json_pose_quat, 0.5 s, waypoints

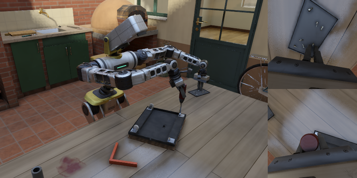R 465 176 181, 25 36 -90, 81 -59 -1, 35. L 320 644 15, 0 0 -100, -100 -4 0, 10. Base. Camera 1088 -810 748, -66 62 -43, 68 73 1
{"right": {"position": [0.465, 0.176, 0.181], "rotation": [0.105, -0.869, -0.442, -0.198], "gripper": 0.035}, "left": {"position": [0.320, 0.644, 0.015], "rotation": [0.000, -0.720, 0.694, 0.001], "gripper": 0.010}, "base": [0.000, 0.000, 0.000]}

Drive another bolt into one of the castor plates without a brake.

{"right": {"position": [0.465, 0.176, 0.175], "rotation": [0.105, -0.869, -0.442, -0.197], "gripper": 0.025}, "left": {"position": [0.320, 0.640, 0.014], "gripper": 0.007}}
